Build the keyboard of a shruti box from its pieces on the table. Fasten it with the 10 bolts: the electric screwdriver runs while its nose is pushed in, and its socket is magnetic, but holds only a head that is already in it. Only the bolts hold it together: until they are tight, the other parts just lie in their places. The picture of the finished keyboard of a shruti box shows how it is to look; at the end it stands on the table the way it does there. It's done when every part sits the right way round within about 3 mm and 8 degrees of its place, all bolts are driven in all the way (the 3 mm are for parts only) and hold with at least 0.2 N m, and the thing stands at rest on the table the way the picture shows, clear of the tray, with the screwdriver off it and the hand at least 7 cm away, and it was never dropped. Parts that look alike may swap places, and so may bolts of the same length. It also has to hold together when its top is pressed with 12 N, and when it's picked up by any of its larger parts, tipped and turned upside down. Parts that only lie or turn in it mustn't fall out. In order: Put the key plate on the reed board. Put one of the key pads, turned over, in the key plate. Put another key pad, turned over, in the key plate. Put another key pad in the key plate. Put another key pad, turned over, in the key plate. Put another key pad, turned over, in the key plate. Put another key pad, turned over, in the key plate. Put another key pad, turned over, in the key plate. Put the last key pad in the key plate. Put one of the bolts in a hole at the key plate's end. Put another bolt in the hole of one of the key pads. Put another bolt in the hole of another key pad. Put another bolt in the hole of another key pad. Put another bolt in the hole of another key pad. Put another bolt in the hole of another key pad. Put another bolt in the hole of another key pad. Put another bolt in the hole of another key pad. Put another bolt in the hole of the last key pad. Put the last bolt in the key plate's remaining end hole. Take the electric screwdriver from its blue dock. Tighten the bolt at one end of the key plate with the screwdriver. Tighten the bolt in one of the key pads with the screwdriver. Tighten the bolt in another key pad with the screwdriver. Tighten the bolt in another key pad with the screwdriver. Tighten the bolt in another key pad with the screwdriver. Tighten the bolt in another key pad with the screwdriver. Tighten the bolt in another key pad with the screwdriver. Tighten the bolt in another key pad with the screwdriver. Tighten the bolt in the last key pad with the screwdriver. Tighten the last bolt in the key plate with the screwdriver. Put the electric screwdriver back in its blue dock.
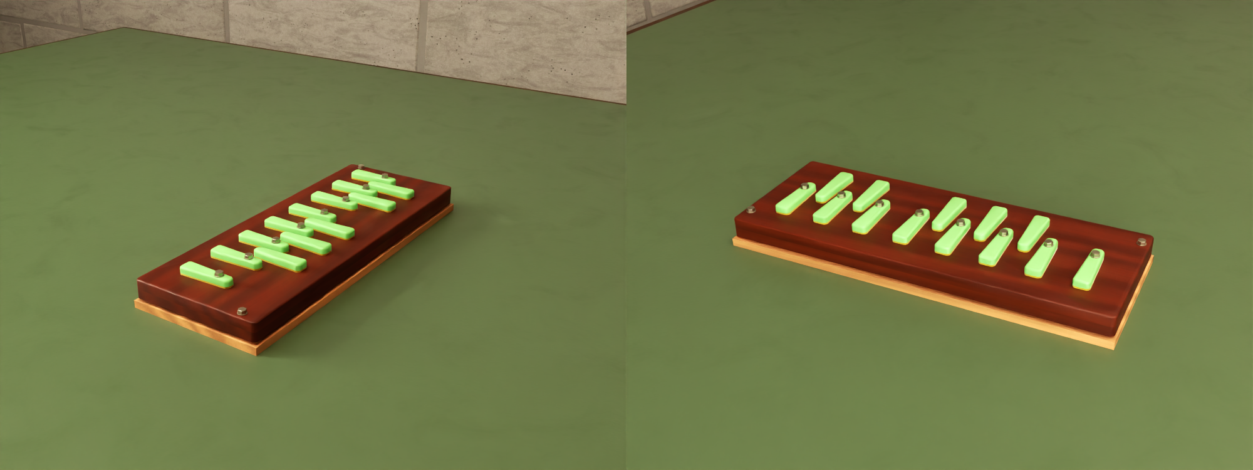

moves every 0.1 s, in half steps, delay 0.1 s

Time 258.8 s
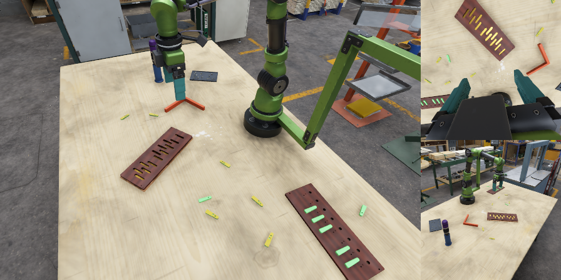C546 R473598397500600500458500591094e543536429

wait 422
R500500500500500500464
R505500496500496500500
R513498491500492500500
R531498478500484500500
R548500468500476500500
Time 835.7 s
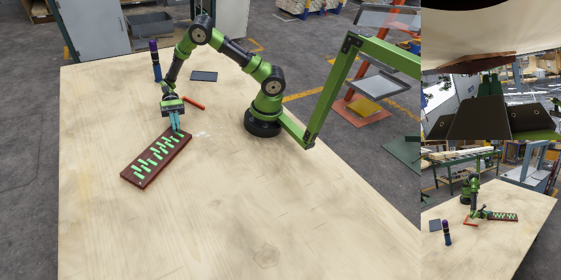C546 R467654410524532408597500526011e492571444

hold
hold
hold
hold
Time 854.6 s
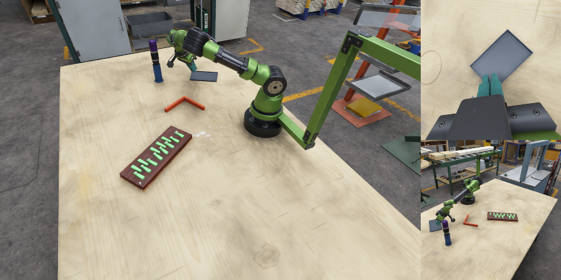C546 R477653527532587538577500436006e487579436

R483496401
R484500403
R484502400
R486504399
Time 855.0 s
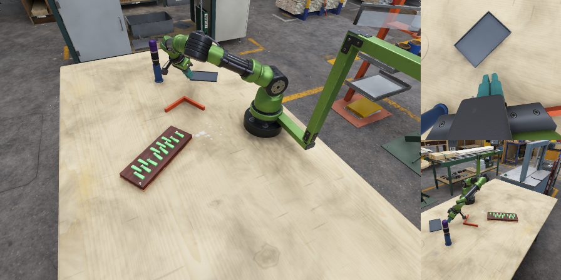C546 R473652503533587538576500435006e492575416

R487506401
R487510403
R487512403
R488516402e525514440
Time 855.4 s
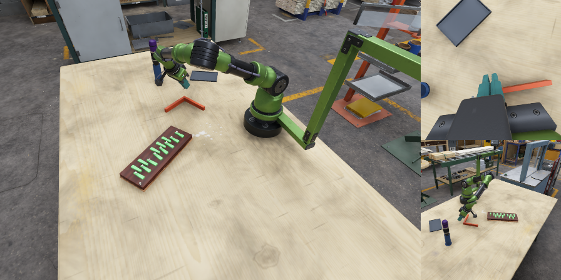C546 R470653485532586538576500436006e496575405

R491522405
R494528413
R496532426
R498532442
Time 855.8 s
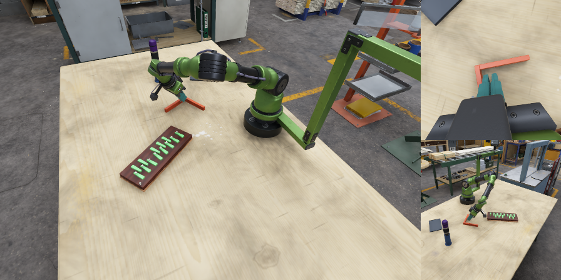C546 R468657465533586538576500435006e502578393

R499528461
R498524477
R499516491
R499508498
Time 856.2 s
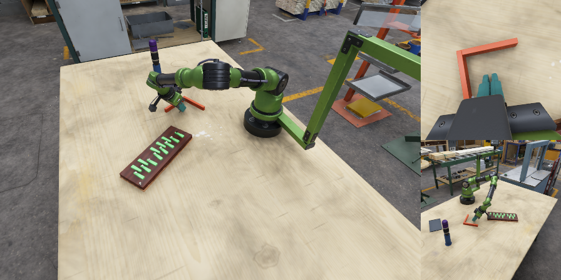C546 R468663456533586538576499435006e504581388

R500504500
hold
hold
hold
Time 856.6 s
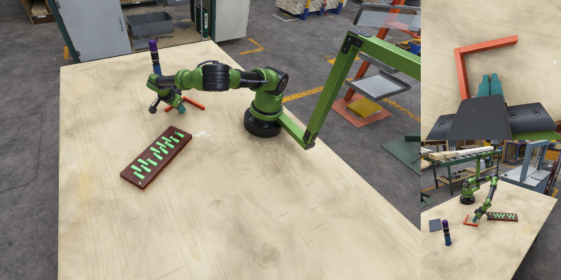C546 R468664455533587538576499435006e503582388

R500500500500500500514
R500500500500500500506
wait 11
R500498500
R500496500
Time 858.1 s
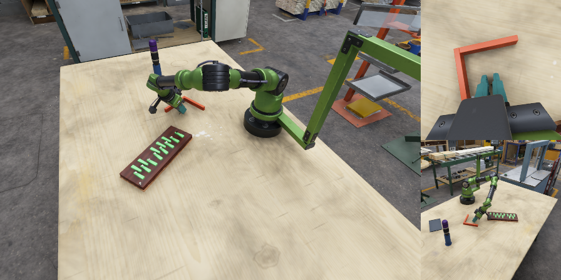C546 R468664455533587538576499435012e503582388

R500490500497500502500
R501486502490500507500
R502480503480500517500
R504476505470500527500
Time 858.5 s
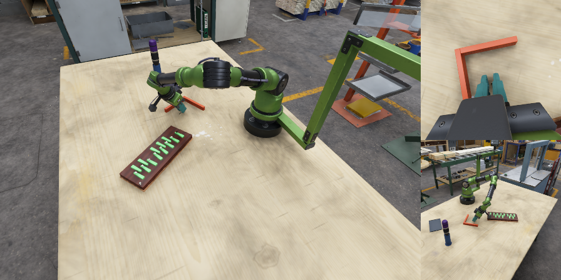C546 R468663455531588535576499435012e504579389

R506478505460500534500
R507484507452500540500
R509490509449500542500
R510492510449500542500
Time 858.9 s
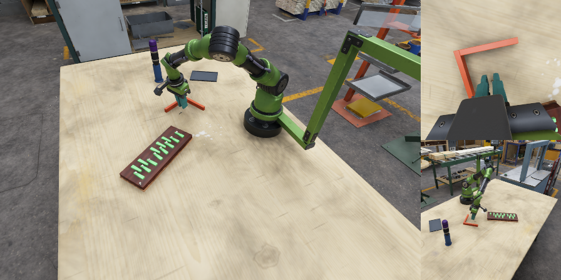C546 R469658457504600504577499436012e511556408

R509494509449500542500
R509496509450500544500e507472611
R509500509450500544500
R509502509450500544500
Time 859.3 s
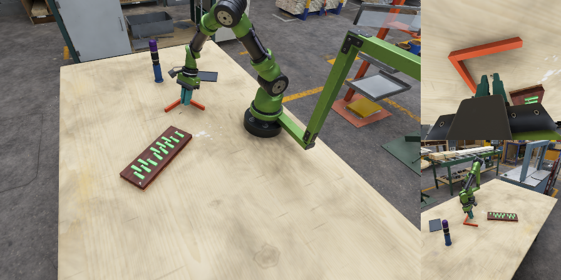C546 R471657459474591468576499436012e512549432

R507504510453500541500
R504506509460500537500
R505506506468500528500
R504504505478500518500
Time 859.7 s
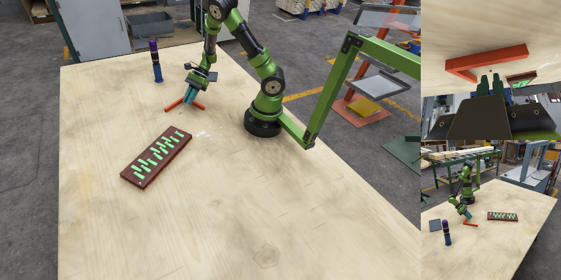C546 R472658460453568444576500435012e508554449

R502502503487500509500
hold
hold
hold
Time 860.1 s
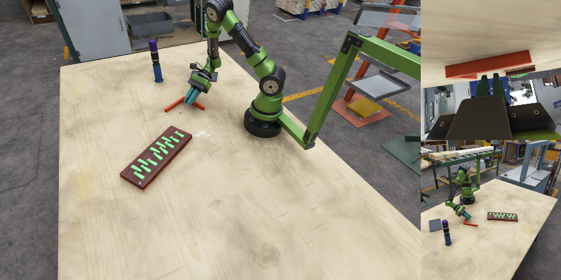C546 R473658461447557437576500435012e506558458

hold
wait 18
R496502495
R488502487501502502500
R477506475501504502500
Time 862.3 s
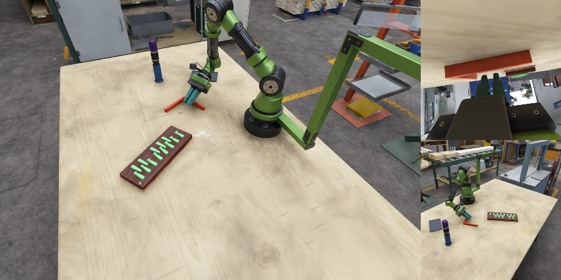C546 R472659460447557437576500435012e506558457

R469508463500506500500
R469510463500508500500
R477512472
R485514483
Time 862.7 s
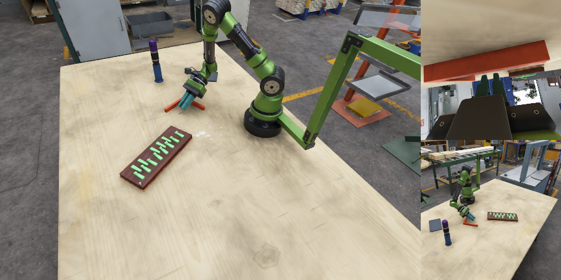C546 R466660453444557440573500432012e504558452

R493514493
R499512498
R500508500
R500506500500502500488
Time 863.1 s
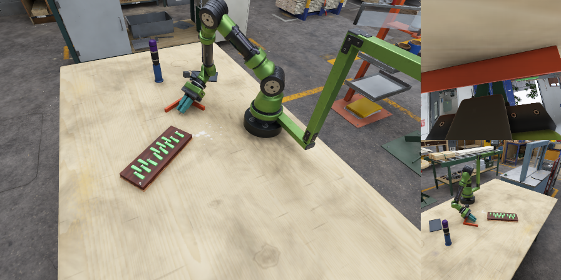C546 R465663452444557440573500432012e502560451

hold
hold
hold
hold
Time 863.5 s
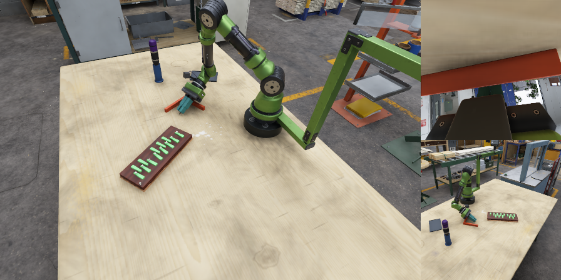C546 R465663452443557441573500431006e501561452

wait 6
Re511494515
hold
hold
hold
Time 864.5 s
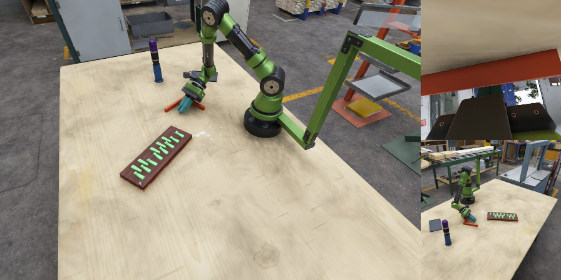C546 R465663452443557441573500431006e503560454

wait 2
R500498500
R499494498502498499500
R499486496505496496500
R497478490508494494500
R495468476516490488500
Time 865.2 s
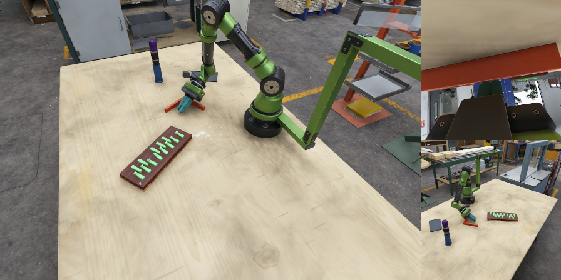C546 R465662452445559441573501432006e504558452

R493462463525482480500
R492466449534476473500
R491474440541474471500
R489484434544472473500
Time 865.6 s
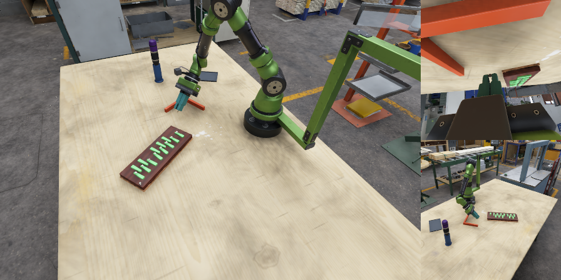C546 R464655444461575447581501442006e512549438

R488494432546472474500
R489504434545472477500
R490510438545474480500
R494512450538478485500
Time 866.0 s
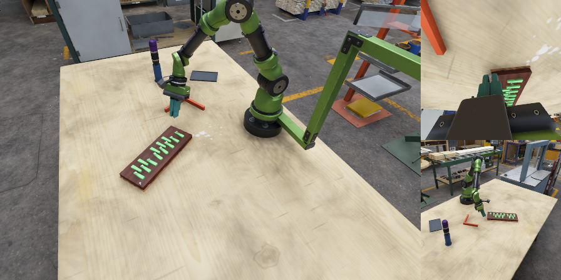C546 R461654428489596473593501463006e520547416

R497514462532484489500
R498512477520490493500
R499508488512494496500
hold
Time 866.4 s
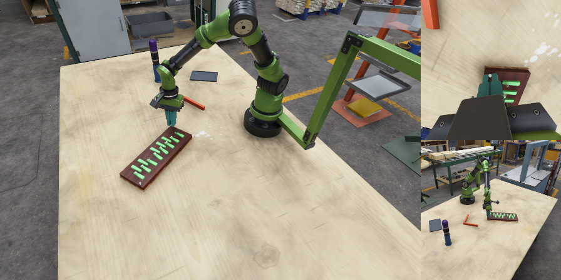C546 R460656422497600492596500473006e520550408

hold
hold
hold
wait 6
R500504500
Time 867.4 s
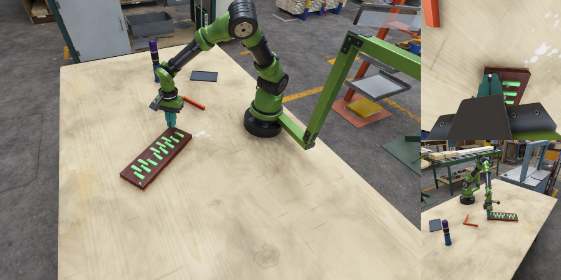C546 R461657421498600494597500474006e520550407

R500506500502500499500
R500506500
R499504498
R500504500502500499500
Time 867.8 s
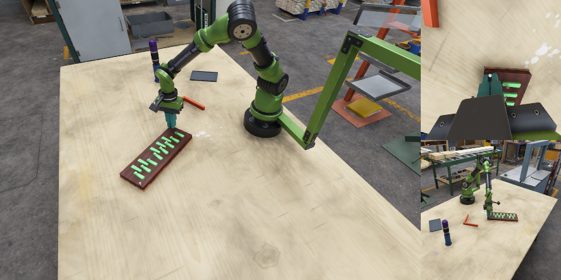C546 R461658421499600495597500474006e519551406

R500504500504500499500
R500504500508500497500
R500502500512500496500
R499502498515500497500
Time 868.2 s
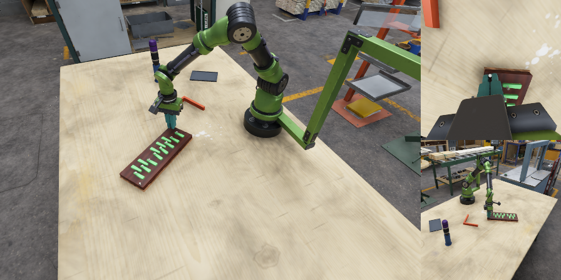C546 R461658421500600499597499474006e519552404

R499504498519500496500
R499504498521500495500
R499504498521500495500
R499504498521500495500
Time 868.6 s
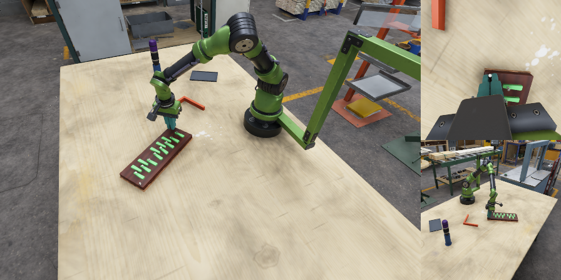C546 R460659421504599515597500474006e519557396

R499504498521500495500
R499504498516500495500
R500502500510500497500
R500502500
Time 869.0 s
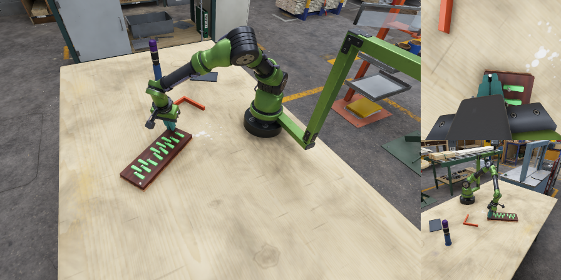C546 R460659421508596527596500474006e520562390

hold
hold
hold
Re499496506
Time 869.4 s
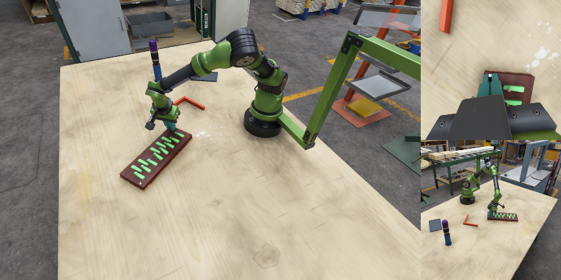C546 R460659421508596527596500474006e520562390

R500500500500500500515
R500500500500500500505
hold
hold
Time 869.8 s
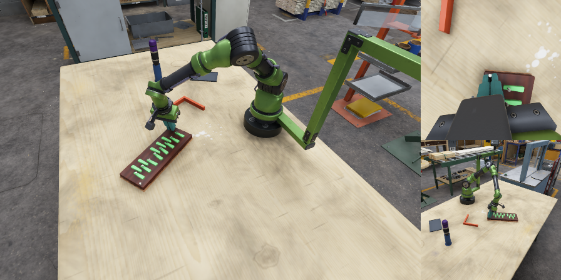C546 R460659421508596527596500474006e519561390

hold
hold
hold
hold
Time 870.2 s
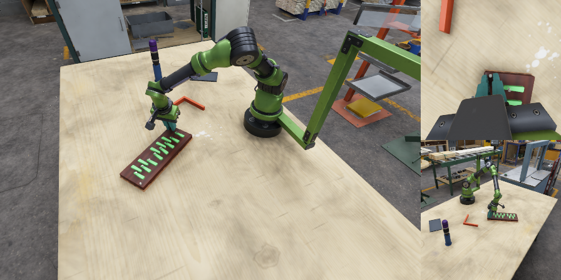C546 R460659421508596527596500474011e519561390

hold
hold
hold
hold
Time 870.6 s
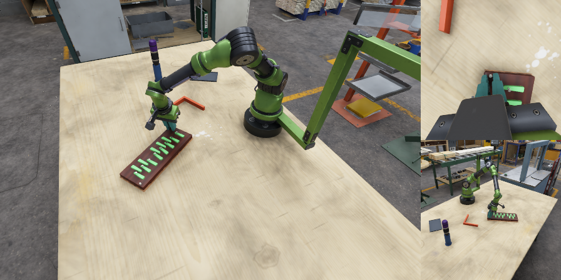C546 R460659421508596527596500474011e519561390

hold
hold
hold
hold
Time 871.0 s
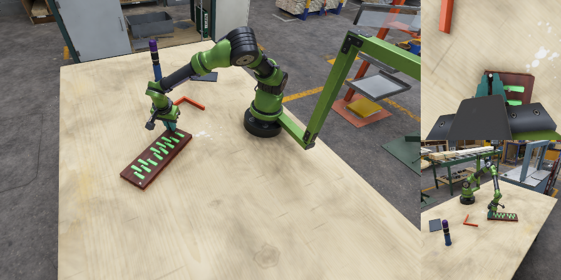C546 R460659421508596527596500474011e519561390

hold
hold
hold
hold
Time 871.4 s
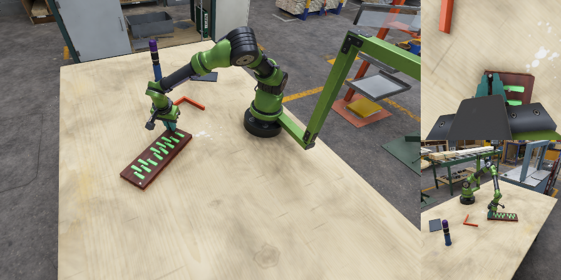C546 R460659421508596527596500474011e519561390

hold
hold
hold
hold
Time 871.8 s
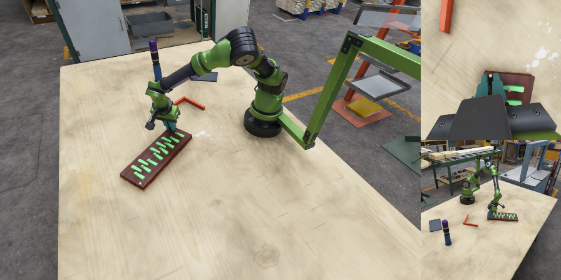C546 R460659421508596527596500474011e519561390

hold
hold
hold
hold
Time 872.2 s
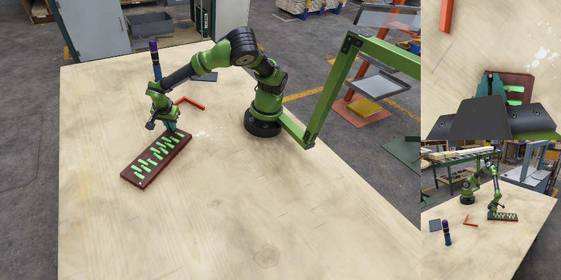C546 R460659421508596527596500474011e519561390

hold
hold
hold
hold
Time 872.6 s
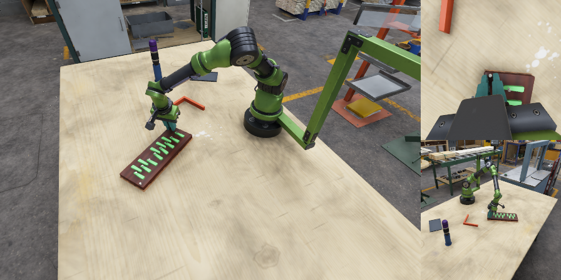C546 R460659421508596527596500474011e519561390

hold
hold
hold
hold
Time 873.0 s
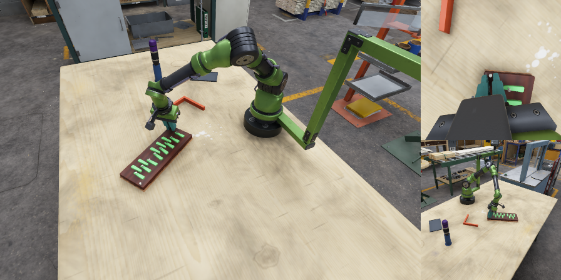C546 R460659421508596527596500474011e519561390

hold
hold
hold
hold
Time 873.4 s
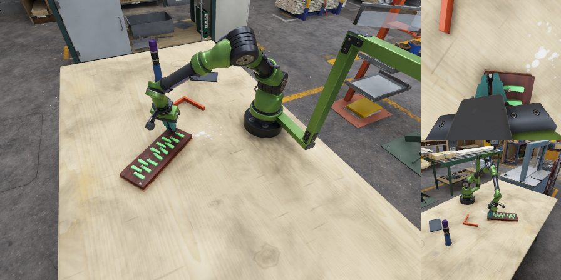C546 R460659421508596527596500474011e519561390

hold
hold
hold
hold
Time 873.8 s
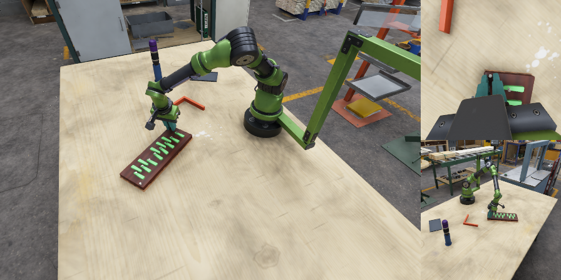C546 R460659421508596527596500474011e519561390

hold
hold
hold
hold
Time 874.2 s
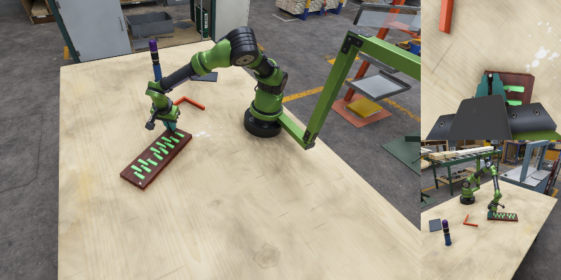C546 R460659421508596527596500474011e519561390

hold
hold
hold
hold
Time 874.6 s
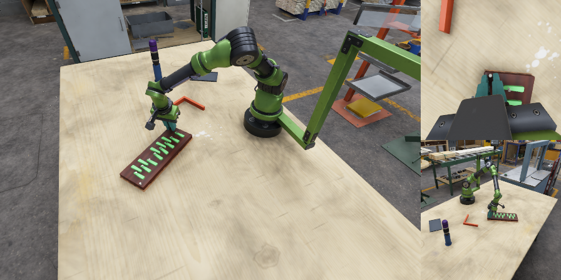C546 R460659421508596527596500474011e519561390

hold
hold
hold
hold
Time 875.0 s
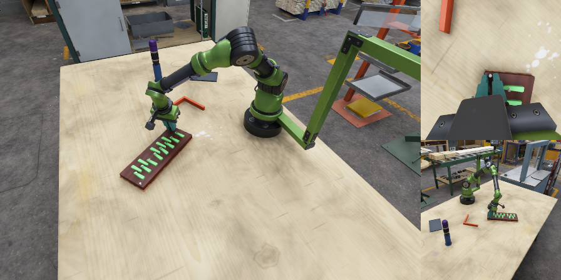C546 R460659421508596527596500474011e519561390

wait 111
R500498500
R500494500500500500540
R500480503500498500540
R499464506500496500540
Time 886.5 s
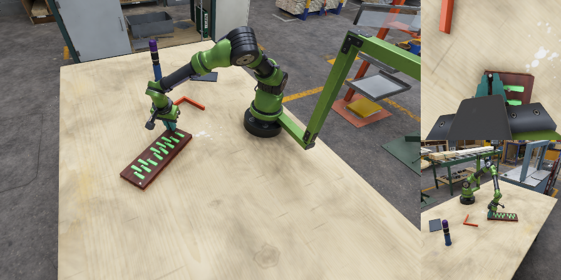C546 R460659421508596527596500474011e520561390

R497444512499490498540
R494426519499484498534
R488416531499476498500
R484416543500470497500
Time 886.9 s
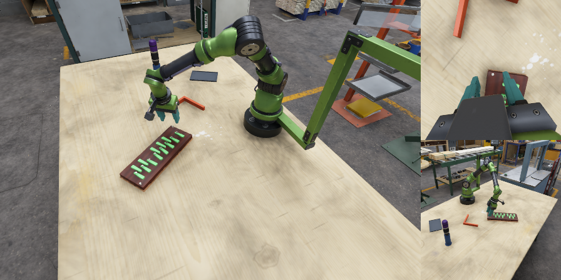C546 R459645424506596527599499483060e525553397

R482422557499466496500
R479428567498462497500
R477436574498458497500
R477444578499458496500
